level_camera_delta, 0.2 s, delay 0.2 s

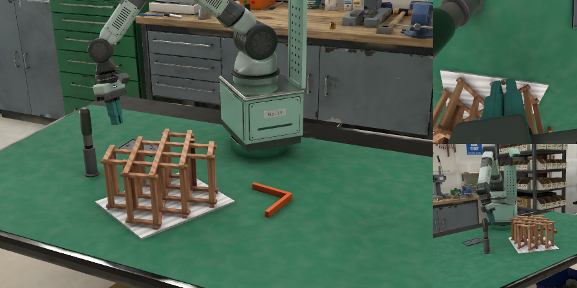R -338 713 1867, 15 97 -17, 55 6 83, 6. Camera 896, -1 40 92, 100 3 0

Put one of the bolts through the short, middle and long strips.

R507477413513490529494
